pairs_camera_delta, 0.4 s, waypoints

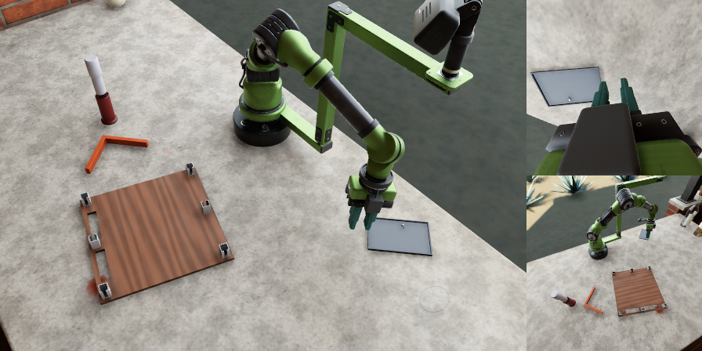R 219 105 1115, -10 73 68, -99 -6 -8, 24. Camera 970, 0 -68 -74

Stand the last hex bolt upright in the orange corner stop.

position x=+116 y=-4 z=+43 rotation rx=+4.9 ry=-6.8 rz=-14.9
